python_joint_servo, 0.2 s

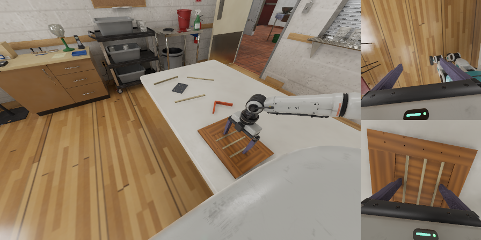R joints 75 89 -103 108 -100 64 -70, 330 -474 19, 0 0 -100, -100 -1 0, 128. L joints 5 122 19 111 128 -98 28, 325 379 390, 1 -1 -100, 0 -100 1, 128. Torso joints 361. Base. Head -28 46. Camera 141 -38 571, 61 -33 -72, -47 -88 0
right.servo_j([1.316, 1.552, -1.804, 1.877, -1.738, 1.109, -1.214])
right.gripper.move(0.128)
left.servo_j([0.082, 2.123, 0.324, 1.934, 2.238, -1.707, 0.484])
left.gripper.move(0.128)
torso.move(0.361)
base.move(0.000, 0.000, 0.000)
head.move(-0.489, 0.803)

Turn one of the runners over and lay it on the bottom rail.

right.servo_j([1.323, 1.563, -1.793, 1.891, -1.735, 1.128, -1.215])
